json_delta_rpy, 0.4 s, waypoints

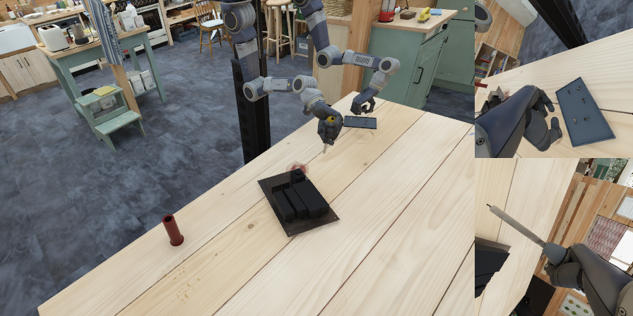R 592 -326 987, 41 -82 -41, 85 50 -15, 0, tips 36 66 101, 20 35 71, 5 34 70, -9 31 65, -22 30 62. L 475 150 823, 24 0 -97, 75 64 19, 4, tips 18 -33 106, 18 -61 108, 6 -43 74, -10 -40 66, -21 -39 59. Base. Camera 1006 -995 1562, -63 46 -62, 66 74 -12

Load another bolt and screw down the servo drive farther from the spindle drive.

{"right": {"position": {"x": -35.1, "y": -149.9, "z": 1.3}, "rotation": {"roll": -13.6, "pitch": -5.0, "yaw": -23.5}, "thumb": {"thumb_x": -2.1, "thumb_y": 4.3, "thumb_z": -2.6}, "index": {"index_x": 1.9, "index_y": 7.1, "index_z": -16.9}, "middle": {"middle_x": -0.1, "middle_y": 8.9, "middle_z": -13.1}, "ring": {"ring_x": -1.2, "ring_y": 11.8, "ring_z": -9.6}, "little": {"little_x": 1.0, "little_y": 10.0, "little_z": -12.7}}, "left": {"position": {"x": -4.7, "y": 49.5, "z": -12.7}, "rotation": {"roll": 0.0, "pitch": 13.5, "yaw": -9.7}, "grip": 0.03, "thumb": {"thumb_x": 0.0, "thumb_y": 0.1, "thumb_z": 0.0}, "index": {"index_x": -0.8, "index_y": 0.1, "index_z": -0.2}, "middle": {"middle_x": 0.0, "middle_y": -0.2, "middle_z": 0.2}, "ring": {"ring_x": -0.1, "ring_y": -0.1, "ring_z": -0.3}, "little": {"little_x": 0.8, "little_y": 0.3, "little_z": 0.1}}, "base": {"forward": -0.1, "left": -0.1, "turn_left": 0.0}}
